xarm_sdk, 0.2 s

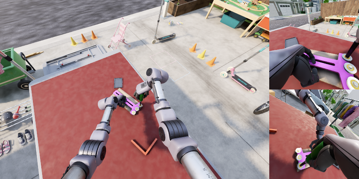R 600 -50 926, -4 0 -100, -12 99 0, 23, tips 14 30 124, 22 68 125, 5 68 125, -12 43 56, -28 40 51. L 620 78 777, -12 -49 -86, -99 10 9, 5, tips 16 -32 108, 22 -60 109, 5 -44 74, -11 -40 66, -27 -38 59. Base. Head 0 58. Camera 229 0 1627, 53 0 -85, 0 -100 0
right.set_servo_cartesian([600.5, -49.6, 926.3, 179.8, -2.4, -173.1])
right.set_gripper_position(206)
right.move_thumb(14.3, 29.8, 123.9)
right.move_index(22.3, 67.8, 125.1)
right.move_middle(5.0, 68.2, 125.2)
right.move_ring(-11.7, 42.5, 55.8)
right.move_little(-27.8, 40.3, 50.6)
left.set_servo_cartesian([620.3, 78.3, 777.0, 174.2, -30.1, -92.7])
left.set_gripper_position(43)
left.move_thumb(15.9, -32.0, 108.3)
left.move_index(22.1, -60.2, 109.5)
left.move_middle(5.0, -43.5, 74.0)
left.move_ring(-11.3, -39.9, 65.8)
left.move_little(-27.0, -37.6, 59.2)
base.move(0.0, 0.0, 0.0)
head.move(-0.1, 58.0)

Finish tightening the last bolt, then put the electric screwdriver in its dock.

right.set_servo_cartesian([600.4, -49.7, 925.9, 179.8, -2.4, -173.0])
right.set_gripper_position(74)
right.move_thumb(17.9, 60.5, 111.0)
right.move_index(21.4, 52.0, 120.2)
right.move_middle(5.0, 53.1, 119.3)
right.move_ring(-11.6, 42.6, 55.7)
right.move_little(-27.4, 39.5, 51.4)
left.set_servo_cartesian([620.2, 78.3, 777.0, 174.2, -30.1, -92.7])
left.set_gripper_position(45)
left.move_thumb(15.9, -31.9, 108.3)
left.move_index(22.2, -60.2, 109.5)
left.move_middle(5.0, -43.5, 74.1)
left.move_ring(-11.4, -39.9, 65.8)
left.move_little(-27.1, -37.6, 59.3)
base.move(-0.1, -0.2, 0.0)
head.move(0.1, 58.0)
